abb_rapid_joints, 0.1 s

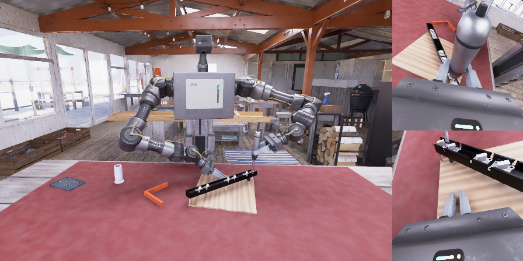R joints 51 25 -110 113 1 -31 -127, 349 64 21, 21 79 -58, 97 -25 0, 11. L joints 51 65 -69 113 -44 32 -133, 397 211 178, -12 -89 -44, -99 9 8, 35. Torso joints 746. Base. Camera 1359 -188 527, -96 11 -24, 11 99 0
T_ROB_R: MoveAbsJ [51.5,24.8,-109.7,112.9,0.6,-31.3,-126.9], vmax, fine, tool0;
T_ROB_R: g_MoveTo 10.8;
T_ROB_L: MoveAbsJ [51.4,65.2,-68.8,113.4,-43.5,32.0,-133.5], vmax, fine, tool0;
T_ROB_L: g_MoveTo 35.4;
Set_torso [745.9];
Set_base [0.0,0.0,0.0];

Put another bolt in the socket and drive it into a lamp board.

T_ROB_R: MoveAbsJ [51.5,24.6,-109.8,112.5,0.1,-31.5,-126.6], vmax, fine, tool0;
T_ROB_L: MoveAbsJ [51.0,65.8,-68.7,115.5,-42.9,29.8,-133.6], vmax, fine, tool0;
T_ROB_L: g_MoveTo 0.5;
Set_base [0.1,0.1,0.0];
